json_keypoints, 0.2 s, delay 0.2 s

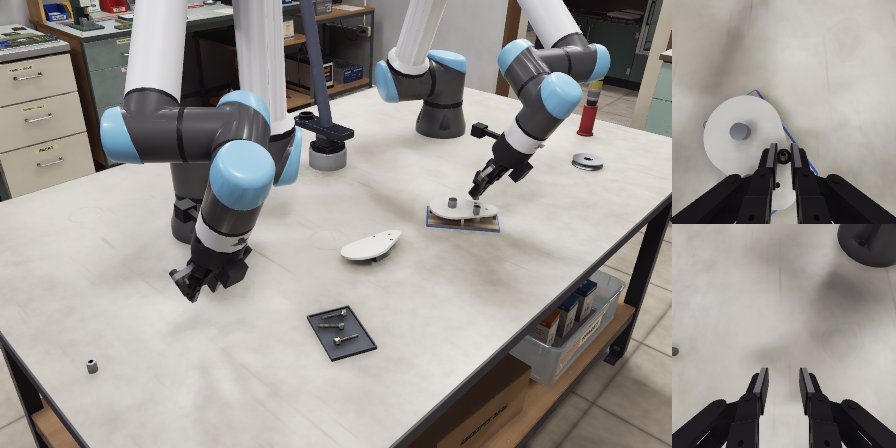R 344 -610 89, -49 1 -87, 0 100 1, 32. L 437 38 70, -50 1 -87, 0 100 1, 13. Camera 1019 -997 628, -61 62 -50, 71 70 0
{"right": {"points": [402.6, -611.7, 193.5, 343.5, -636.6, 88.8, 343.7, -584.4, 89.3]}, "left": {"points": [496.8, 37.1, 173.8, 437.1, 54.7, 69.9, 436.9, 21.3, 69.7]}}

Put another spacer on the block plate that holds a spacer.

{"right": {"points": [384.9, -703.9, 191.0, 325.8, -730.1, 86.6, 325.8, -677.9, 86.6]}, "left": {"points": [497.1, 36.9, 173.7, 437.1, 47.9, 69.9, 436.9, 27.9, 69.8]}}
